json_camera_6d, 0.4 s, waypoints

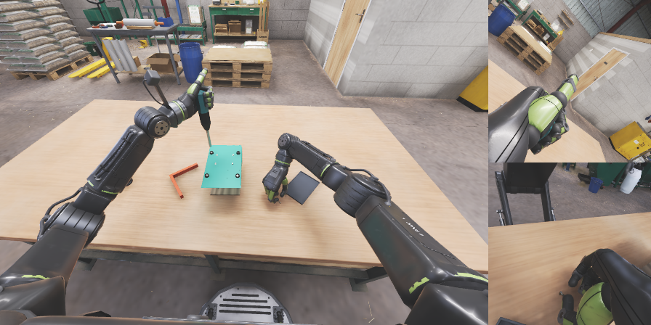R 139 145 670, 22 83 51, -76 47 -44, 4, tips 17 33 107, 18 61 108, 7 43 74, -10 40 66, -21 39 59. L -71 -216 534, 96 -15 24, 27 71 -65, 0, tips 65 -96 79, 23 -33 66, 5 -32 69, -11 -30 69, -29 -45 78. Base. Head 2 47. Camera 1367, 0 -68 -73
{"right": {"position": [0.139, 0.145, 0.670], "rotation": [0.608, 0.288, -0.740, -0.762, 0.474, -0.441], "gripper": 0.004, "thumb": [0.017, 0.033, 0.107], "index": [0.018, 0.061, 0.108], "middle": [0.007, 0.043, 0.074], "ring": [-0.010, 0.040, 0.066], "little": [-0.021, 0.039, 0.059]}, "left": {"position": [-0.071, -0.216, 0.534], "rotation": [0.068, -0.685, -0.725, 0.272, 0.712, -0.647], "gripper": 0.000, "thumb": [0.065, -0.096, 0.079], "index": [0.023, -0.033, 0.066], "middle": [0.005, -0.032, 0.069], "ring": [-0.011, -0.030, 0.069], "little": [-0.029, -0.045, 0.078]}, "base": [0.000, 0.000, 0.000], "head": [0.034, 0.819]}

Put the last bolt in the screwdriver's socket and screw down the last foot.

{"right": {"position": [0.139, 0.159, 0.680], "rotation": [0.560, 0.320, -0.764, -0.803, 0.435, -0.407], "gripper": 0.004, "thumb": [0.017, 0.033, 0.107], "index": [0.018, 0.061, 0.108], "middle": [0.007, 0.043, 0.073], "ring": [-0.010, 0.040, 0.066], "little": [-0.021, 0.038, 0.059]}, "left": {"position": [-0.071, -0.217, 0.533], "rotation": [0.076, -0.685, -0.724, 0.272, 0.713, -0.646], "gripper": 0.000, "thumb": [0.065, -0.096, 0.079], "index": [0.022, -0.037, 0.061], "middle": [0.005, -0.036, 0.062], "ring": [-0.011, -0.033, 0.062], "little": [-0.029, -0.045, 0.076]}, "base": [0.000, 0.000, 0.000], "head": [0.035, 0.820]}
